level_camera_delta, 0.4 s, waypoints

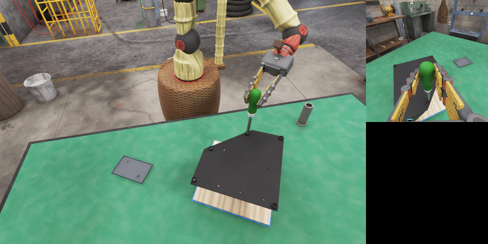R 212 472 582, -58 47 -67, -76 -1 65, 35. Base. Camera 776, -4 70 71, 100 6 0

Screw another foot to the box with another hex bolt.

R500504500500500499491 B500500500
